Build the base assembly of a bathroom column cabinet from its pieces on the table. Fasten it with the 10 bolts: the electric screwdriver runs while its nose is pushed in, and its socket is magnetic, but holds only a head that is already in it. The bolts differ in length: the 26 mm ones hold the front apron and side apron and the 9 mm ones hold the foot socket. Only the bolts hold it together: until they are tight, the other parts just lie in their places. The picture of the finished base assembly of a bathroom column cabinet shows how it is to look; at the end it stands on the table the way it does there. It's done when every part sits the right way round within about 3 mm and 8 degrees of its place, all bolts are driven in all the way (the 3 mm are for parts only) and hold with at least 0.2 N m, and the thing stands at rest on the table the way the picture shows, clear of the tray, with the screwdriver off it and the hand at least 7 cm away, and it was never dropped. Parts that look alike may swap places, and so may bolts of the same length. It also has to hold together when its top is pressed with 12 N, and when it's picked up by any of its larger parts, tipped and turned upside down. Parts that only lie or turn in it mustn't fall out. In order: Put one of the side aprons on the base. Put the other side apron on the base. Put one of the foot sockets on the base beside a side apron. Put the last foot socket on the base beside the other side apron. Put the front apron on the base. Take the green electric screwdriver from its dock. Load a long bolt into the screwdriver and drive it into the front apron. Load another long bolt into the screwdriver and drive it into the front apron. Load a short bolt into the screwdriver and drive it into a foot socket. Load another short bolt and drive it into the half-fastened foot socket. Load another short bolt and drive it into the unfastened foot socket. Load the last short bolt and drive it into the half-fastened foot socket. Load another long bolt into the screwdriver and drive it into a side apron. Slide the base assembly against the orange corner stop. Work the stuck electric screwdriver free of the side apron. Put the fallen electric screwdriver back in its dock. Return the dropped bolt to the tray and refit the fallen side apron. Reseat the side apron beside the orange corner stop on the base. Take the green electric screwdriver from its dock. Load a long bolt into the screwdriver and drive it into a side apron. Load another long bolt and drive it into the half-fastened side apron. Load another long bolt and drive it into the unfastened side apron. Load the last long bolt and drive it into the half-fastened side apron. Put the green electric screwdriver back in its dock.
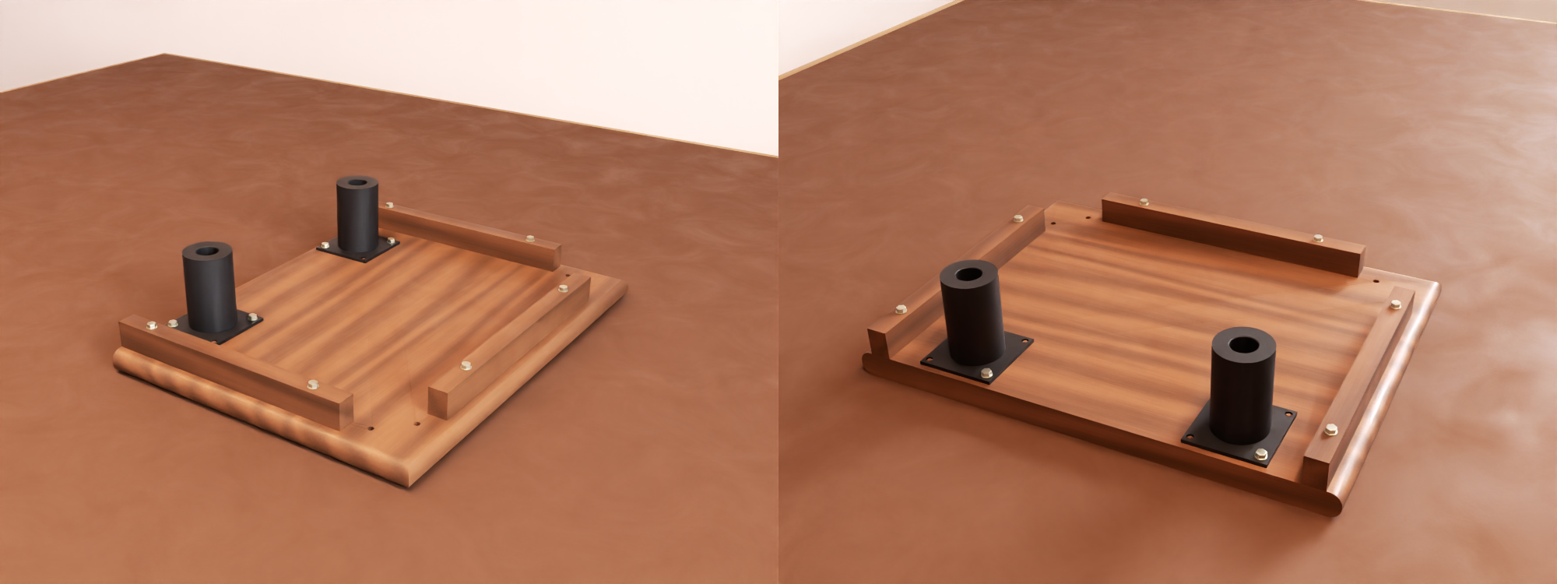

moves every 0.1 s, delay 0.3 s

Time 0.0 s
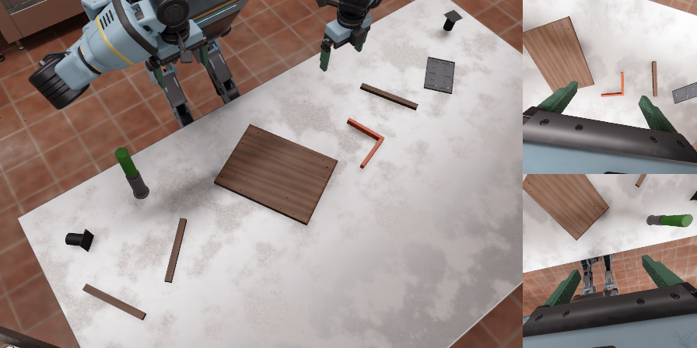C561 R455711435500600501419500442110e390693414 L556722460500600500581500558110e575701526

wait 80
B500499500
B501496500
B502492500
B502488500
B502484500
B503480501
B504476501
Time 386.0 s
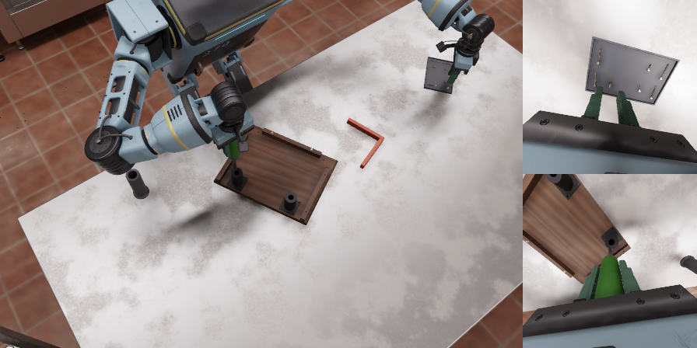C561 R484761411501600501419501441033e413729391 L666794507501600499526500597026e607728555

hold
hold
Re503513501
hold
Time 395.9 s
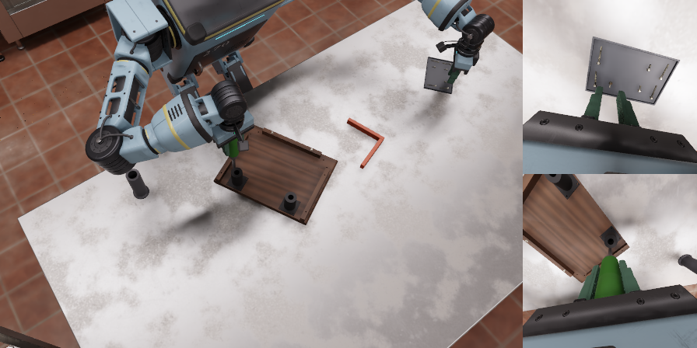C561 R484760412500600502419501441033e413729391 L666794506501600499526500597026e607728555

R500505500
hold
hold
hold
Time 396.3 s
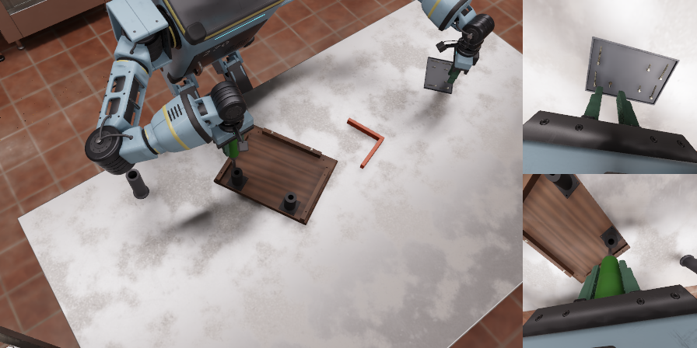C561 R484761412501600502419501441033e413729391 L666794507501600499526500597026e607728555

hold
hold
hold
hold
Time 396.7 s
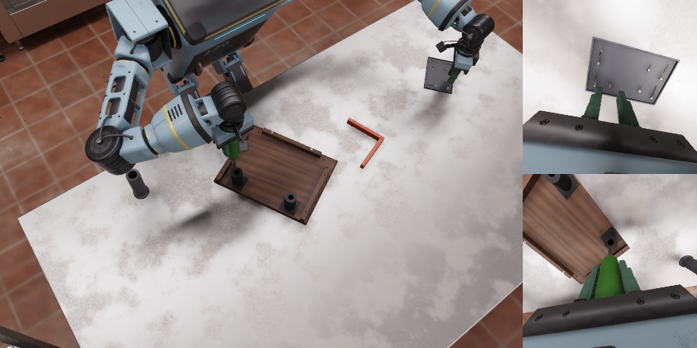C561 R484761412501600501419501441033e413729391 L666794507501600499526500597026e607728555

Re504512501
hold
hold
hold
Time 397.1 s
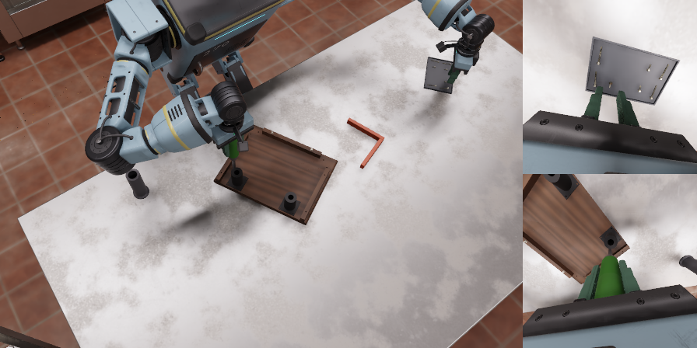C561 R484761412500600501419501441033e413731391 L666794507501600499526500597026e607728555

hold
hold
hold
hold
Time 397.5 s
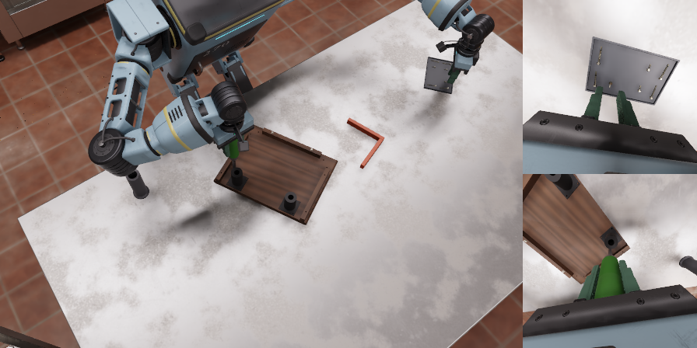C561 R484761412500600501419501441033e414732391 L666794507501600499526500597026e607728555

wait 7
R499500500
R499497500e499493499
R499496500e498489499
R500494500
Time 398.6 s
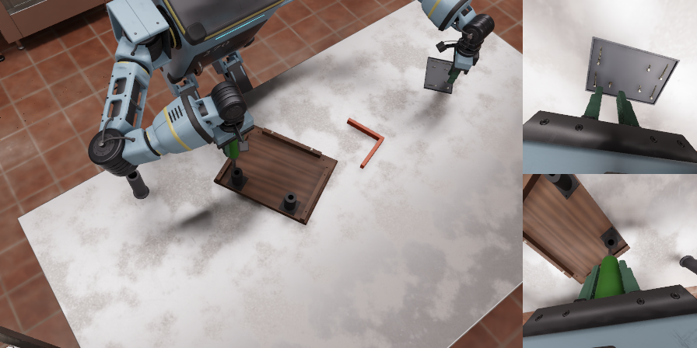C561 R484761411500600501419501441033e414732391 L666794507501600499526500597026e607728555

Re501492499
hold
hold
hold
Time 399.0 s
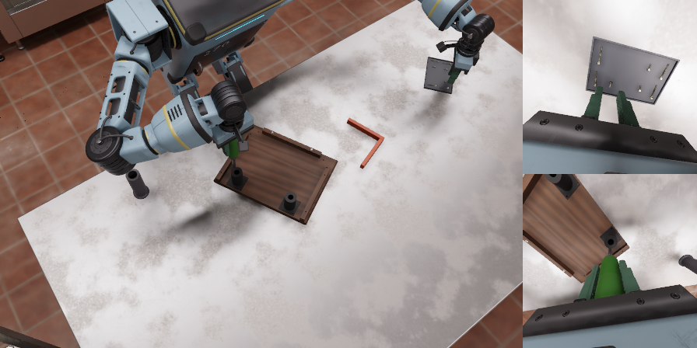C561 R484759411500600502419501441033e413728391 L666794506501600499526500597026e607728555

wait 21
R499501501
R499503501
R500504500
R500505500
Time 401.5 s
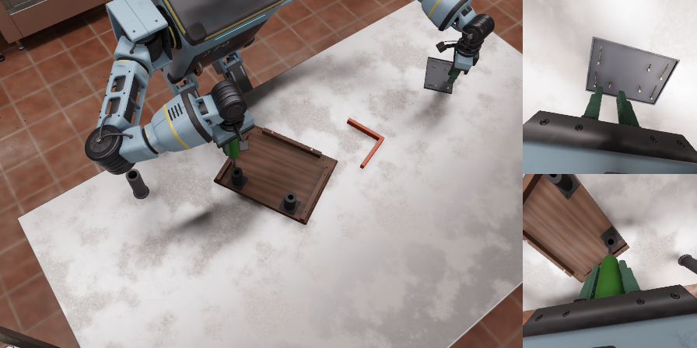C561 R484759411500600502419501441033e413728391 L666794506501600499526500597026e607728555

hold
hold
R499504500
hold
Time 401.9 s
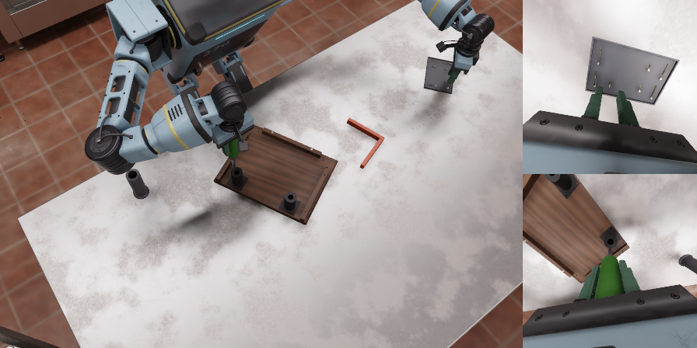C561 R484760412500600502419501441033e413729391 L666794507501600499526500597026e607728555

R499504501
hold
hold
hold
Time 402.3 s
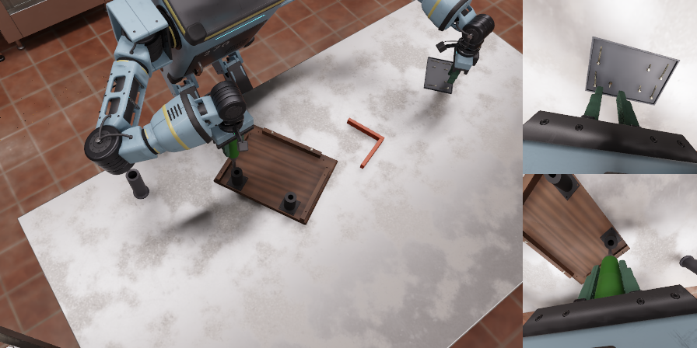C561 R484761412500600501419501441033e413729391 L666794507501600499526500597026e607728555

Re504514501
hold
hold
hold
